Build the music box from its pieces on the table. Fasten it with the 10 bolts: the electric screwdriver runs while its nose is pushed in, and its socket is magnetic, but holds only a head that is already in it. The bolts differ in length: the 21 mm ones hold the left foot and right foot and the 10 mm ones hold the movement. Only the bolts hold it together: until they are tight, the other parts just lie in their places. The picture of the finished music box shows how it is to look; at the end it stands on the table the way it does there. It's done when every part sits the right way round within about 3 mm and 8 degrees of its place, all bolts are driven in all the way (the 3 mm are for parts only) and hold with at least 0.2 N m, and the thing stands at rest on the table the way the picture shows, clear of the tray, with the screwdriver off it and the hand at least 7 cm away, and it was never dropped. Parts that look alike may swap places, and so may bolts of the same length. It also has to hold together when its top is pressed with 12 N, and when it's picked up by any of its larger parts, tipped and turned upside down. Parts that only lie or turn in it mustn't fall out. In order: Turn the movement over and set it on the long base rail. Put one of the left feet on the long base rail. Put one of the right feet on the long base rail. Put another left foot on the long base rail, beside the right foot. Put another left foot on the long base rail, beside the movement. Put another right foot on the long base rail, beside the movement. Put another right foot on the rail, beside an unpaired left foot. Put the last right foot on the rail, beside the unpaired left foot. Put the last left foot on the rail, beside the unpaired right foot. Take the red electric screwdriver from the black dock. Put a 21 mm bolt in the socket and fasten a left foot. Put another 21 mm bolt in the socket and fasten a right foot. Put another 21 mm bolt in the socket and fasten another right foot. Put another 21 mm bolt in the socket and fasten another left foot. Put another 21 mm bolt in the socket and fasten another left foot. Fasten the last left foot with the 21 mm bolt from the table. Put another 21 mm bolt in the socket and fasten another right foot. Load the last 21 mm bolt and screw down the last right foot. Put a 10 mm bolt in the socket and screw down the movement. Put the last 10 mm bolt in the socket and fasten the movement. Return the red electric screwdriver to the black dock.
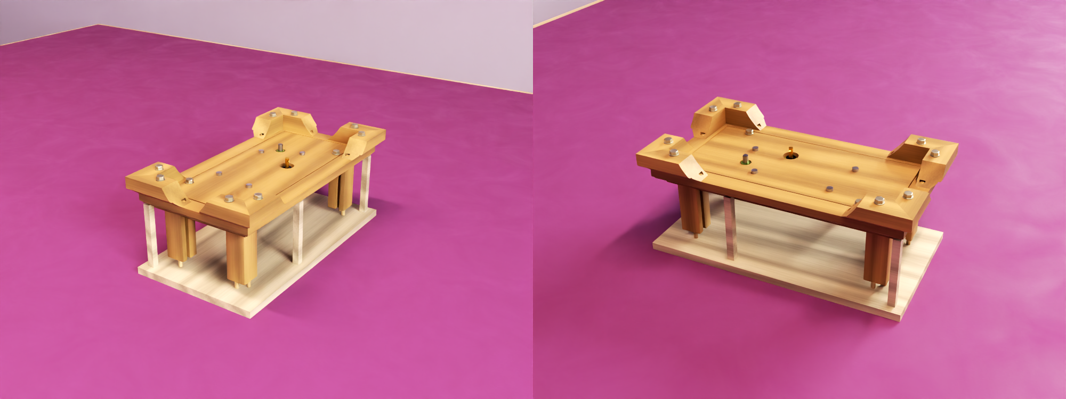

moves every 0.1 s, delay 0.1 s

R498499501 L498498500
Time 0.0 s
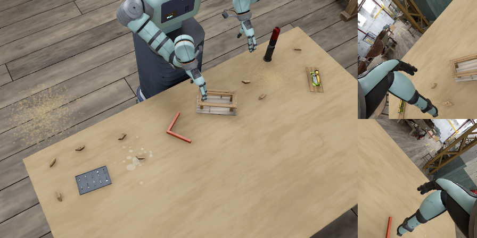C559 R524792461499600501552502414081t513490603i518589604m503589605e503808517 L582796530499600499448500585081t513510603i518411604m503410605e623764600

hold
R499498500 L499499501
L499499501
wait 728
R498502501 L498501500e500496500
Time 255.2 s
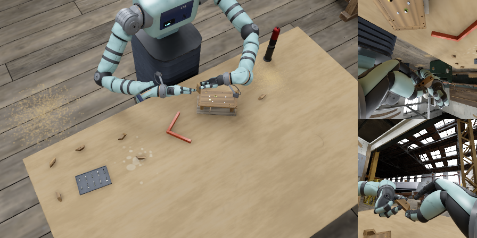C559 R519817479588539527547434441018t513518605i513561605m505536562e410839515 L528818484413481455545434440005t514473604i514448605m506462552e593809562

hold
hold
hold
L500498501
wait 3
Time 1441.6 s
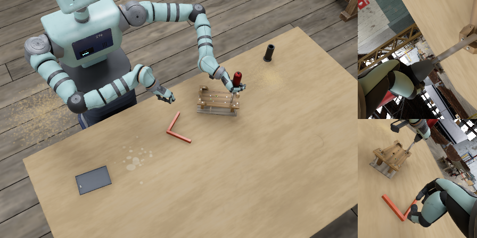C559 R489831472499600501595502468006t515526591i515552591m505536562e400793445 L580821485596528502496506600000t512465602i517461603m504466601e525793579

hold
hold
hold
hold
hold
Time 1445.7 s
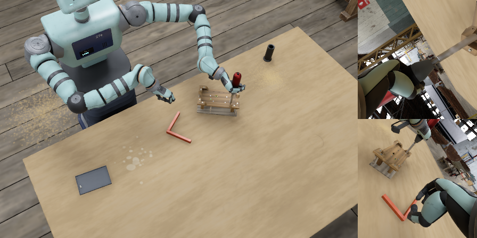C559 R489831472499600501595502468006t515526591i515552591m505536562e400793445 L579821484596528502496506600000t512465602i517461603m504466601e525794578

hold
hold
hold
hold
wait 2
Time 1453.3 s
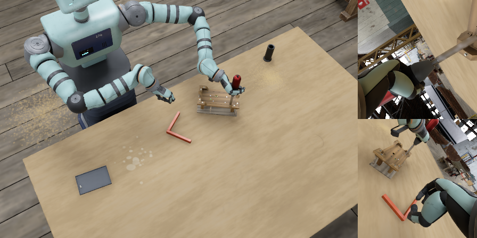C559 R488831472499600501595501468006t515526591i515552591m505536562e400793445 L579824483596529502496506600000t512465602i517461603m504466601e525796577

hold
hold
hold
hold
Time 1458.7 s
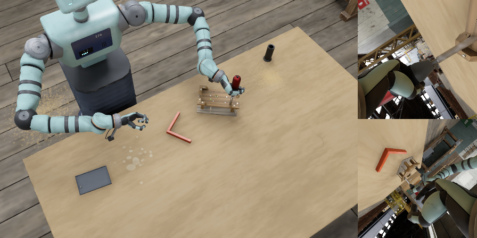C559 R469821434592509462535521591006t515526591i515552591m505536562e350796428 L579825483596529502496506600000t512465602i517461603m504466601e525797577

R489508497485490503500
R488509496485490503500
R487510496485490503500
R487510496485490503500
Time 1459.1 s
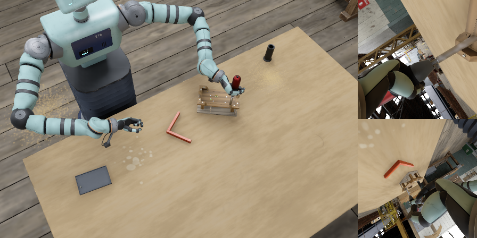C559 R464825432597505475520544587006t515526591i515552591m505536562e347794427 L579825483596529502496506600000t512465602i517461603m504466601e525797577

R486510495485491504500
R486511495485491505500
R485511494485490505500
R484512493485490505500
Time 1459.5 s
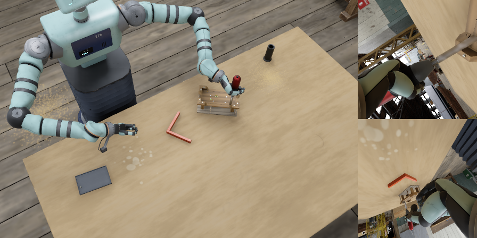C559 R458830431599507488505564577006t515526591i515552591m505536562e345791427 L579825483596529502496506600000t512465602i517461603m504466601e525797577

R485512493486491506500
R484512493486491507500
R483511492486491507500
R483512492486490507500
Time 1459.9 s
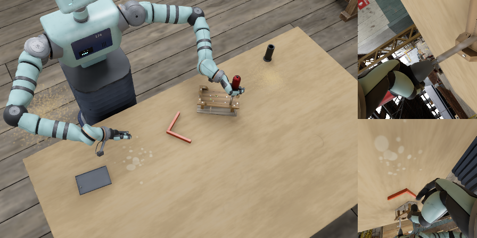C559 R451837428599515500488579560006t515526591i515552591m505536562e344787426 L579825483596529502496506600000t512465602i517461603m504466601e525797577

R483512491486490507500
R482513489486491508500
R481512489486491509500
R481512489486491509500
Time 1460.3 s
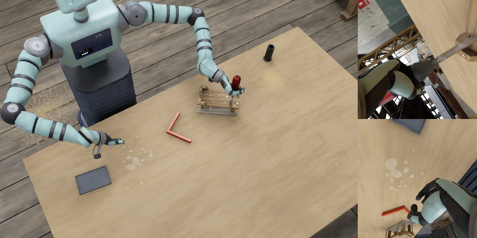C559 R443843423596527510471587539006t515526591i515552591m505536562e343782426 L579825483596529502496506600000t512465602i517461603m504466601e525797577

R480512487487491509500
R479512486487491509500
R479512486487492510500
R480510485487492511500
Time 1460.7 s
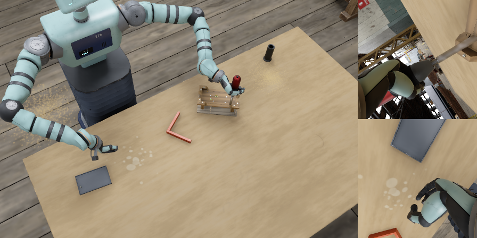C559 R434850418589543516455588516006t515526591i515552591m505536562e343778426 L579825483596529502496506600000t512465602i517461603m504466601e525797577

R480509485487492511500
R479509485488492511500
R479509485488492512500
R479509485488493512500
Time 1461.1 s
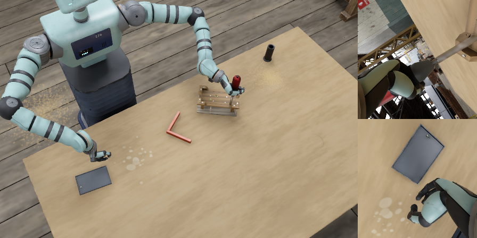C559 R425855411578560517440580493006t515526591i515552591m505536562e344773426 L579825483596529502496506600000t512465602i517461603m504466601e525797577

R479509485488494512500
R479507485488494513500
R479506485488494514500 Li498523484
R479504485488494514500
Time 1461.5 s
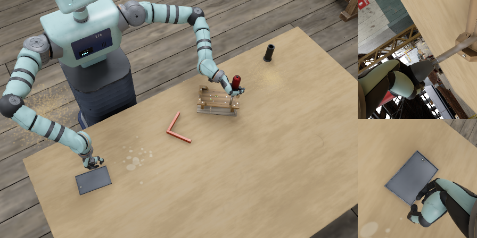C559 R415859404564576512428564473006t515526591i515552591m505536562e346770426 L579825483596529502496506600000t512465602i517461603m504466601e525797577

R477502485489494514500
R474501484489495514500
R473499484489496514500
R473497485489496515500
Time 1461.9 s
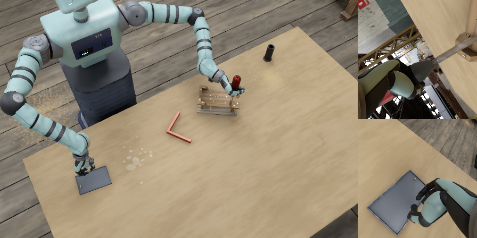C559 R404861396546589503420542458006t515526591i515552591m505536562e349766426 L579825483596529502496506600000t512465602i517461603m504466601e525797577

R475498487489497516500
R479500489490497515500
R484504492490498515500e516507499
R490507495491499514500
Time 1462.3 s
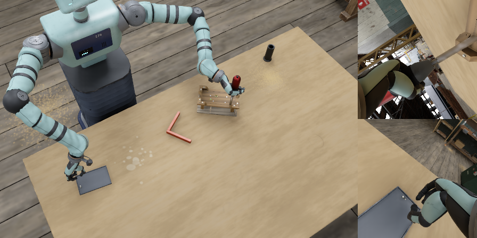C559 R393862390525596490416516449006t515526591i515552591m505536562e353763427 L579825483596529502496506600000t512465602i517461603m504466601e525797577

R495510498494499509500 L499500501
R498510500496499505500
R498507501
hold
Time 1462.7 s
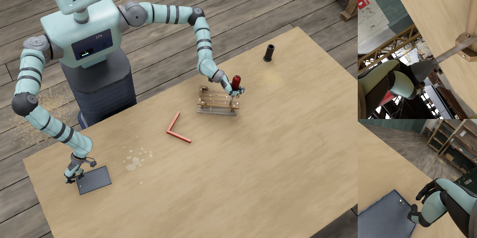C559 R390866389513598483415502447006t515526591i515552591m505536562e360767426 L579825483596529502496506600000t512465602i517461603m504466601e525797577

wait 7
Lt507481491i498522485
Lt506487495i498518489m500499500
L500499501t505493498i499512494m500497501
Lt504496500i499508497m500496502
Lt503498500i499505498m500496502
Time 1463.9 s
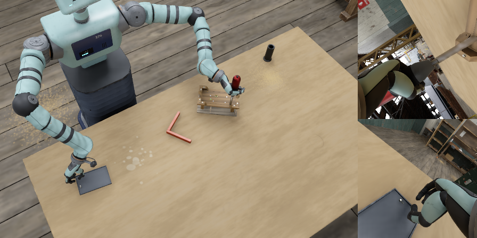C559 R390867389513598483415502447006t515526591i515552591m505536562e360768426 L579825483596529502496506600000t512466602i517461603m504465601e525797577

Lt502499501i500504499m500496503
Lt501499500i500503499m500496502
Lt501499500i500502499
Lt501498500i500502499
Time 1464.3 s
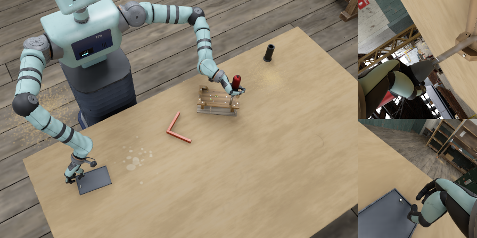C559 R390867389513598483415502447006t515526591i515552591m505536562e360768426 L579825483596529502496506600000t513470604i517458605m504461604e525797577

Lt501498500i500501500
Lt501499500m500499501
L499500501501500502500
L498500501503501504500
L498500500504502505500
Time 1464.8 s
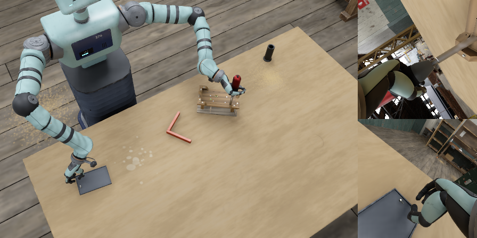C559 R390867389513598483415502447006t515526591i515552591m505536562e360768426 L579825483595530502496506600001t512471604i517456605m504459605e525796577

L499500500504502506500
L499500501504501506500
L498500501504501506500t500498500
L498500501504502507500
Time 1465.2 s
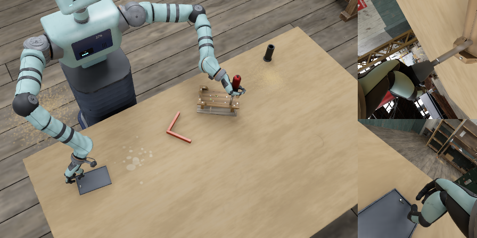C559 R390867389513598483415502447006t515526591i515552591m505536562e360768426 L579826483592538502498499600002t513472604i517456605m504459605e526792576

L499500501505502507500i500503499
L499499501i500503499
L498499501501501502500
Lt499497499
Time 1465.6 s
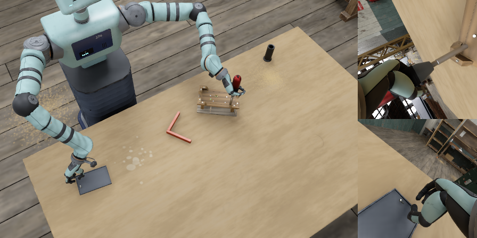C559 R390867389513598483415502447006t515526591i515552591m505536562e360768426 L579826483589546502501494600003t514473604i517455605m504459605e526789576

hold
L499498501501500500500
Lt499489497i500509497m500503498
Lt501478492i499516493m500506496
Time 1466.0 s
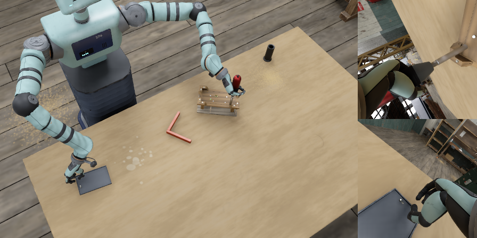C559 R390867389513598483415502447006t515526591i515552591m505536562e360768426 L579826483589546502501494600002t513472604i517456605m504459605e526789576

Lt503469485i498522488m501510494
Lt503474486i498522487
Lt502477488i498521488m501505497
Lt502479490i498521487
